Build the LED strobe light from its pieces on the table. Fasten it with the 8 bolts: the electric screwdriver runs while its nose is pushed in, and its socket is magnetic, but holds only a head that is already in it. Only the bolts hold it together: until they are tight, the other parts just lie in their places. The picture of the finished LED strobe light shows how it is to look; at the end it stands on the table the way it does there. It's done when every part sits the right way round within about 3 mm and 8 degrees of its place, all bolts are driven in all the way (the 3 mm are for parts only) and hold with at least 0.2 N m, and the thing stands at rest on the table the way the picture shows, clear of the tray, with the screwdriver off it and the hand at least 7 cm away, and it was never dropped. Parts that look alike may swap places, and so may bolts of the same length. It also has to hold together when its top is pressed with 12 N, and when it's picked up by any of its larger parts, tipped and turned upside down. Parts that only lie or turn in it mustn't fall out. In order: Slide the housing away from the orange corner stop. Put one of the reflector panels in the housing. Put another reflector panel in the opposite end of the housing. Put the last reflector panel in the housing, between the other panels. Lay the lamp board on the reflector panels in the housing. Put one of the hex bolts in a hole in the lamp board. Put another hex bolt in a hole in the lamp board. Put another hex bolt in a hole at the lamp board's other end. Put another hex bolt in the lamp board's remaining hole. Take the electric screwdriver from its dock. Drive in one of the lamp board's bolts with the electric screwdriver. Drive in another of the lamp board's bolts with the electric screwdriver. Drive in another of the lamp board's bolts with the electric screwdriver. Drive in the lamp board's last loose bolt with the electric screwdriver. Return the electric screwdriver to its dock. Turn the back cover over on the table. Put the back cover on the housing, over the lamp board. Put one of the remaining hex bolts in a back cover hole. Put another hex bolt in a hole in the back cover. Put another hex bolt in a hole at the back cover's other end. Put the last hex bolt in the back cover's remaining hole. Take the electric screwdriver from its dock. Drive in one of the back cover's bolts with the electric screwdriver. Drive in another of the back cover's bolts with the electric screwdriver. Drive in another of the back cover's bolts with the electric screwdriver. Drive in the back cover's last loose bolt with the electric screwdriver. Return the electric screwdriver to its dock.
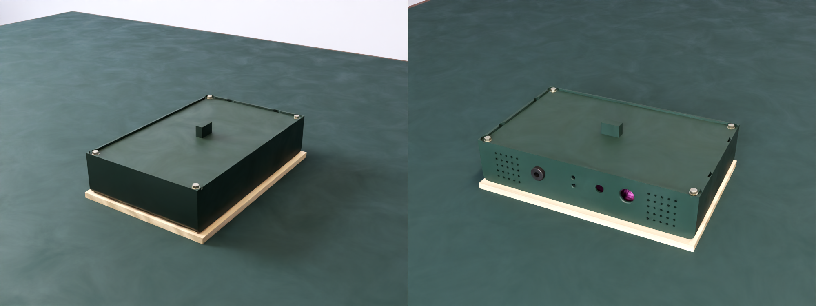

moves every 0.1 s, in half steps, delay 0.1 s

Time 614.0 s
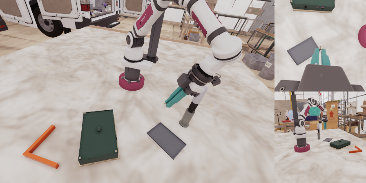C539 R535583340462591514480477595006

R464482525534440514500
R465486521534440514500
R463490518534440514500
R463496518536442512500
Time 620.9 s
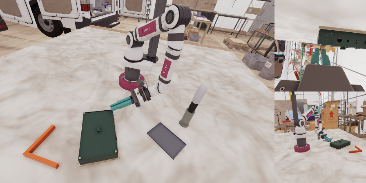C539 R480608352411537473529500404006

R515444495485510495500
R519436496472522490500
R525428497461532483500
R529424498453538479500
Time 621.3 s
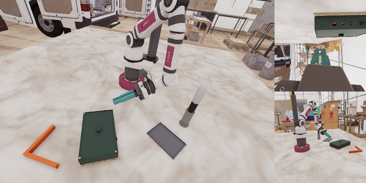C539 R484594351411540478515481403006

R533422499451540479500
R535430500451544481500
R535448498451544481500
R535468498451546483500
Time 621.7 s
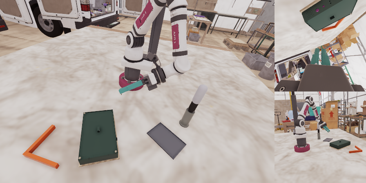C539 R491581351413547488487453413006

R538486496452546483500
R540496496452546483500
R540500496452546483500
R540500496452546483500
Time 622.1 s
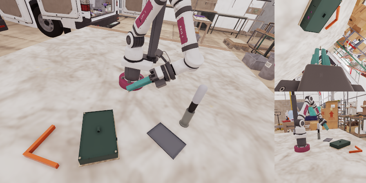C539 R499579350417555498456431443006

R538502494454548484500
R538502494456548484500
R539500492456548484500
R541500491456550486500
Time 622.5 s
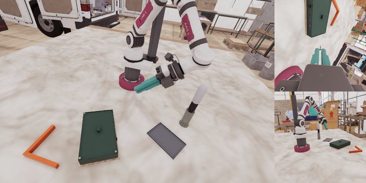C539 R507579349424565506435425486006

R541500489458552487500
R544500487458552487500
R544498487460552487500
R542498485462554487500
